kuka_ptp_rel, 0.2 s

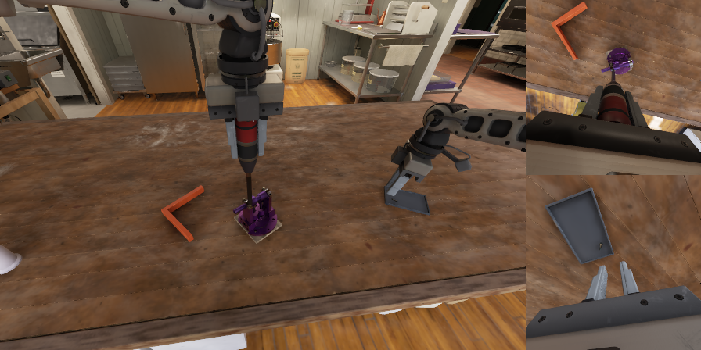R joints 94 61 -110 70 -74 71 129, 499 -422 62, 4 14 -99, -84 54 5, 24. L joints 123 3 -113 77 -53 80 65, 450 -25 254, 1 1 -100, 3 -100 0, 37. Torso joints 347. Base. Camera 124 -11 469, 75 -10 -65, -13 -99 0

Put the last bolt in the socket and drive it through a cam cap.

R: PTP_REL {A1 0.24, A2 -0.88, A3 -1.30, A4 -1.44, A5 -3.00, A6 -0.71, A7 11.49}
R: GRIP(19.7)
L: GRIP(0.0)
